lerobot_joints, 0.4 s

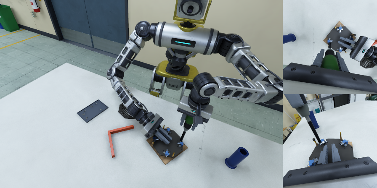R joints 34 27 -56 90 -91 33 -51, 473 46 44, 28 89 -37, 95 -30 0, 13. L joints 81 30 -74 97 -97 102 55, 453 105 165, 1 0 -100, -17 -99 0, 36. Torso joints 360. Base. Camera 856 24 658, -70 -21 -68, -32 95 4
{"right_j1.pos": 34.1, "right_j2.pos": 27.1, "right_j3.pos": -55.9, "right_j4.pos": 90.4, "right_j5.pos": -91.1, "right_j6.pos": 32.8, "right_j7.pos": -51.1, "right_grip.pos": 12, "left_j1.pos": 80.7, "left_j2.pos": 30.0, "left_j3.pos": -74.1, "left_j4.pos": 97.1, "left_j5.pos": -97.2, "left_j6.pos": 101.5, "left_j7.pos": 55.3, "left_grip.pos": 33, "t1.pos": 360.2, "forward.pos": 0.0, "left.pos": 0.0, "turn_left.pos": 0.0}

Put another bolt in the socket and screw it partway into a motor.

{"right_j1.pos": 34.1, "right_j2.pos": 27.1, "right_j3.pos": -55.9, "right_j4.pos": 90.4, "right_j5.pos": -91.1, "right_j6.pos": 32.8, "right_j7.pos": -51.0, "right_grip.pos": 12, "left_j1.pos": 80.8, "left_j2.pos": 29.7, "left_j3.pos": -74.1, "left_j4.pos": 97.0, "left_j5.pos": -97.2, "left_j6.pos": 101.5, "left_j7.pos": 55.4, "left_grip.pos": 24, "t1.pos": 360.3, "forward.pos": 0.0, "left.pos": -0.1, "turn_left.pos": 0.0}
